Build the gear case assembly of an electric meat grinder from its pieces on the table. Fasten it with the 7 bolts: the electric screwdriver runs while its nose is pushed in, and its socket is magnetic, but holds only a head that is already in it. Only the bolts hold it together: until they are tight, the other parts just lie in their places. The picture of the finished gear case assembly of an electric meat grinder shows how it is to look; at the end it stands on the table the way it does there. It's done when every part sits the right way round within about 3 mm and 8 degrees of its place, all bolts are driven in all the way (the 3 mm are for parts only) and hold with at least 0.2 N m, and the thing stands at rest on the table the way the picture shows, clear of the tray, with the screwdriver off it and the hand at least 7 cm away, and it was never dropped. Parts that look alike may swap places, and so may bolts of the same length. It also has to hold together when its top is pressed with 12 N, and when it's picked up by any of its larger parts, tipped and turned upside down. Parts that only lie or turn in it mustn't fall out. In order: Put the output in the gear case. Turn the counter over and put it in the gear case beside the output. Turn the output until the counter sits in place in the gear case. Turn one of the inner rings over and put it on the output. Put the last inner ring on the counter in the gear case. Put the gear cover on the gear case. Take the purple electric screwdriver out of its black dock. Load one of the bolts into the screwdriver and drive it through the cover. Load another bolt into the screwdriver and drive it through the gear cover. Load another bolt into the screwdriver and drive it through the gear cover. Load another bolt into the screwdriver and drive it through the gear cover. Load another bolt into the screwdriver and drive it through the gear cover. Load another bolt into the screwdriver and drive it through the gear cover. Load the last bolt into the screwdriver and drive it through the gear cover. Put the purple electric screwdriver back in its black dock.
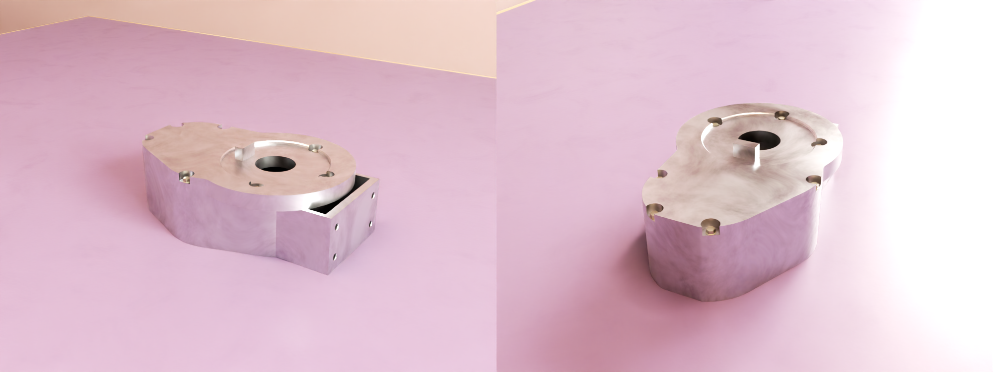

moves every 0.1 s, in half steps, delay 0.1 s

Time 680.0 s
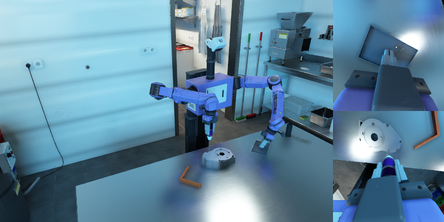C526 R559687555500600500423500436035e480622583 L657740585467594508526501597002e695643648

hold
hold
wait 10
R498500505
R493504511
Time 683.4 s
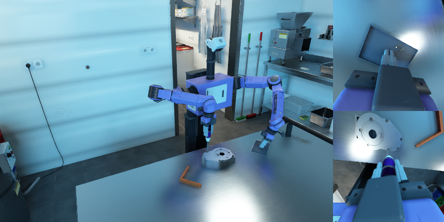C526 R557692558500600500423500436035e477626584 L657740585467594508526501596002e695643648

hold
hold
hold
R500498500
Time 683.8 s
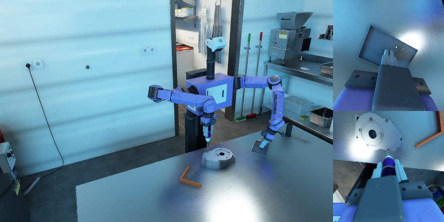C526 R557692558501600500423500436035e477626584 L657740585467594508526501596002e695643648

hold
hold
R500500500
R500504500
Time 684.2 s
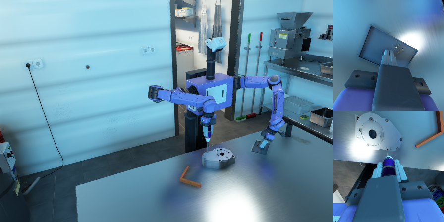C526 R557692558501600500423500436035e477626584 L657740585467594508526501596002e695643648

R500506500
R501508502
R501508502
R501508502
